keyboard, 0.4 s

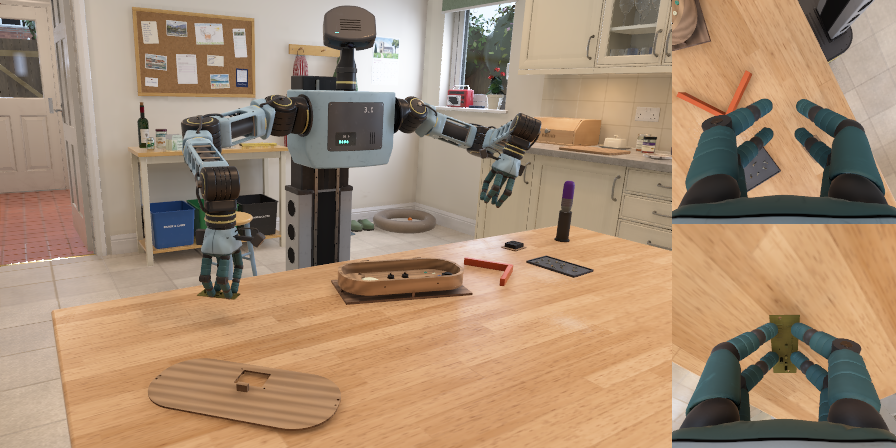R -224 401 1011, 0 100 0, -21 0 -98, 13, tips 19 -14 131, 19 15 131, -19 15 131, -19 -14 131. L 459 295 1490, -34 94 0, 0 0 100, 24, tips 18 20 131, 19 -20 131, -19 -20 131, -19 20 131. Base. Camera 1228, 1 25 97, 100 -2 0

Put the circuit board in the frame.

R> d2 r2 x13
